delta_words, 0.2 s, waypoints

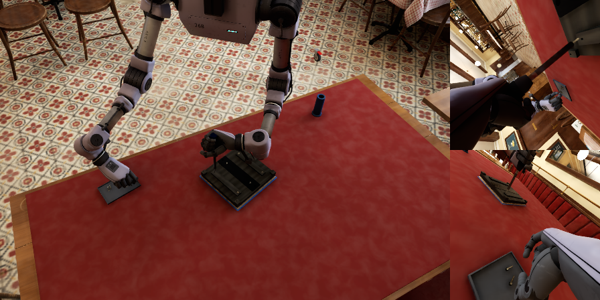R -393 1168 795, 7 100 -4, 89 -9 -44, 15, tips 15 25 109, 23 68 110, 5 44 74, -11 40 66, -27 38 59. L -91 1004 815, -84 7 -54, 53 -14 -84, 0, tips 35 -64 103, 21 -39 66, 5 -38 67, -11 -33 63, -26 -31 59. Base. Camera 1205, 0 77 64, 100 0 0

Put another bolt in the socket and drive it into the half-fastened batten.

R right 0 close 1t500500500i500500500m500500500r500500500l500500500 L left 2 down 1 near 3 tipaway 0t500499499i499494492m502492489r501491493l500490489
